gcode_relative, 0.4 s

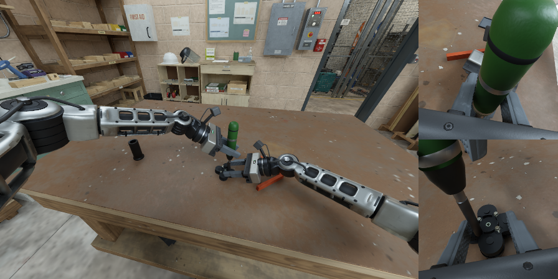R 521 -41 32, 25 88 -40, 96 -27 0, 50. L 507 -56 136, 4 -86 -51, -100 -4 0, 32. Base. Camera 126 7 443, 82 6 -57, 8 -100 0

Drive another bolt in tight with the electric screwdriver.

T2 G91 G1 X0.2 Y2.6 Z-1.2 A0.0 B0.0 C0.0 S21.4
